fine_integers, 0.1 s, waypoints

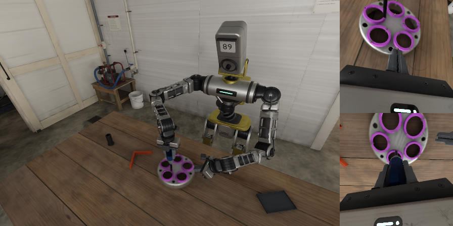R 512 -148 171, 0 0 -100, -25 97 0, 33. L 454 -16 84, -3 -75 -66, -100 -3 8, 2. Base. Camera 1021 246 854, -68 -50 -54, -55 83 -7
51209,-14776,17090,3911,-31135,13,3326,45390,-1566,8415,17559,-16473,7101,176,0,0,0

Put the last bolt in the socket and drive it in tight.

51209,-14776,16890,4032,-31153,18,2326,47596,-8503,8415,16127,-16354,8406,5,-7,4,-2
